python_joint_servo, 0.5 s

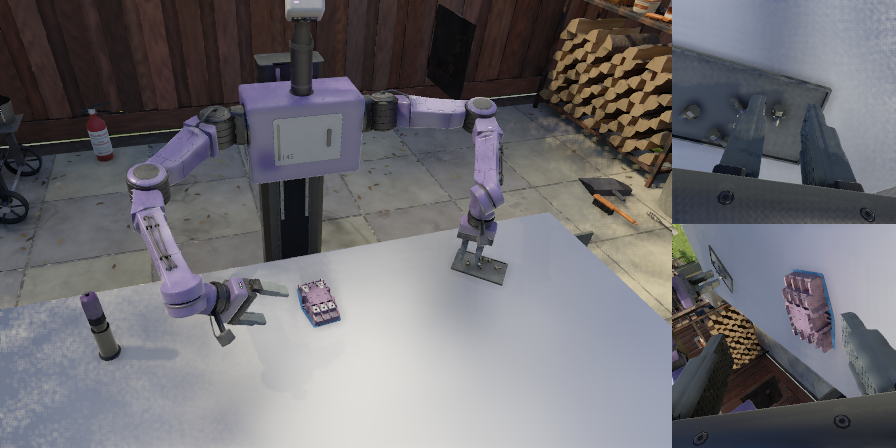R joints 86 45 85 60 0 -99 -147, 590 -203 140, -16 82 -54, -3 -55 -83, 86. L joints 100 74 69 104 62 94 -36, 474 383 52, 0 0 -100, -60 -80 0, 30. Torso joints 662. Base. Camera 1320 -309 958, -74 25 -62, 29 96 4
right.servo_j([1.506, 0.785, 1.477, 1.039, 0.003, -1.733, -2.562])
right.gripper.move(0.086)
left.servo_j([1.753, 1.300, 1.205, 1.820, 1.076, 1.647, -0.624])
left.gripper.move(0.030)
torso.move(0.662)
base.move(0.000, 0.000, 0.000)

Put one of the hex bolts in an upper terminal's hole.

right.servo_j([1.506, 0.785, 1.477, 1.038, 0.003, -1.733, -2.562])
left.servo_j([1.727, 1.290, 1.196, 1.806, 1.081, 1.606, -0.612])
left.gripper.move(0.016)
base.move(0.000, 0.000, 0.001)
